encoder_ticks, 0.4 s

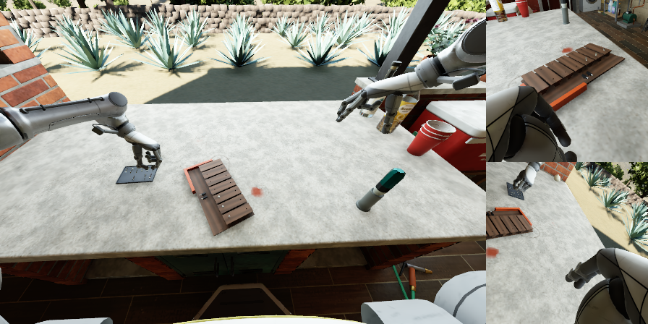R joints 123 101 -113 118 123 -51 -20, 539 -378 281, 0 0 -100, 64 77 0, 104, tips 9 -10 133, 26 112 135, 7 112 136, -11 43 71. L joints 75 68 -81 81 134 -80 -55, 579 347 69, -43 7 -90, -9 99 12, 0, tips 18 -39 123, 19 -64 124, 7 -47 80, -11 -44 71. Torso joints 610. Base. Camera 136 -4 550, 69 -3 -72, -4 -100 0
3444,3198,760,3394,3449,1465,1822,104,9,-10,133,26,112,135,7,112,136,-11,43,71,2898,2816,1123,2970,3578,1142,1420,0,18,-39,123,19,-64,124,7,-47,80,-11,-44,71,610,0,0,2048

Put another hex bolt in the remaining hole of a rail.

3445,3198,761,3393,3450,1463,1823,103,9,-10,134,26,112,135,7,112,136,-11,43,70,2826,2864,1185,2907,3640,1197,1217,0,17,-38,123,19,-64,124,7,-47,80,-11,-44,70,609,0,0,2048
